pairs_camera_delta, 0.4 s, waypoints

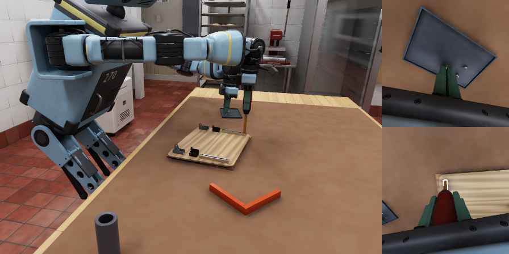R 209 -82 1065, -2 94 34, -23 33 -92, 30. L 172 -84 1403, -10 94 33, 28 34 -90, 2. Base. Camera 426, 2 -94 -35

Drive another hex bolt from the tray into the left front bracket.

R: position x=+1 y=+7 z=+3 rotation rx=+0.0 ry=+0.0 rz=-0.1 grip=-30 | L: position x=-4 y=-28 z=-33 rotation rx=-1.8 ry=+4.9 rz=-1.1 grip=-1 | base forward=+0 left=+0 turn_left=+0.0
